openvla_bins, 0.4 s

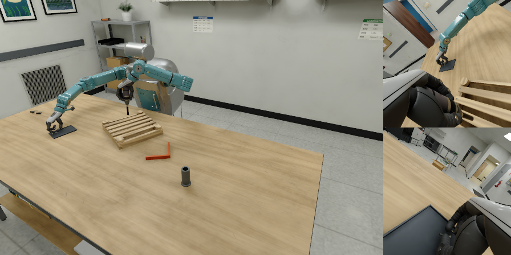R -887 34 1523, 7 95 29, -56 28 -78, 1, tips 17 35 106, 18 59 108, 7 43 74. L -393 -175 1411, 2 87 49, 100 -2 -1, 25, tips 19 -27 124, 23 -66 124, 6 -68 123. Base. Camera 761, -2 -87 -49

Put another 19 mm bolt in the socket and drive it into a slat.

128 132 130 128 128 128 3 128 128 128 128 128 128 128 128 128 128 128 128 128 128 128 27 128 128 128 128 128 128 128 128 128 128 128 128
